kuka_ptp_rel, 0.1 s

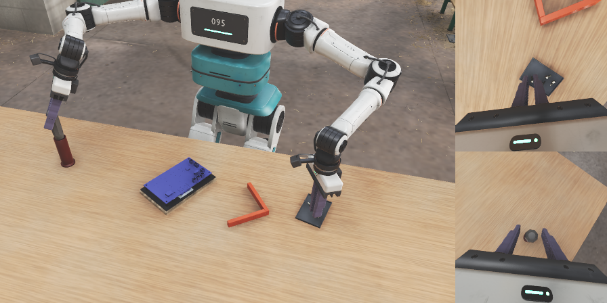R joints 85 54 -81 95 -121 95 -91, 562 -395 187, 29 -37 -88, -78 -63 1, 58. L joints 61 71 -73 89 -99 80 145, 446 454 39, 0 0 -100, -81 -59 0, 14. Torso joints 342. Base. Camera 1254 525 893, -71 -31 -64, -41 91 1

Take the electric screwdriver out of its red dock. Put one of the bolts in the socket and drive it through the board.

R: PTP_REL {A1 -0.01, A2 -0.03, A3 -0.01, A4 -0.05, A5 0.00, A6 -0.01, A7 -0.02}
L: PTP_REL {A1 -0.08, A2 -0.12, A3 -0.04, A4 -0.13, A5 -0.05, A6 -0.10, A7 -0.01}
